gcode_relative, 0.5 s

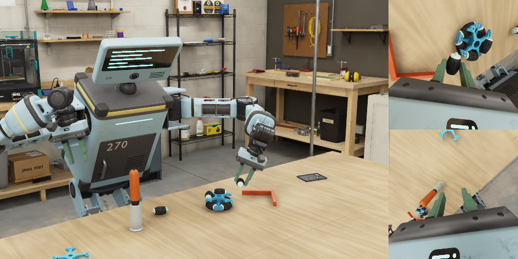R 392 -337 272, 16 15 -97, -67 -71 -22, 39. L 501 286 95, -26 -29 -92, -59 -71 39, 32. Base. Camera 1826 -922 707, -78 58 -22, 60 80 -1

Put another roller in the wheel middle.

T2 G91 G1 X9.2 Y-59.5 Z-13.0 A-0.2 B0.2 C-3.2 S0.0
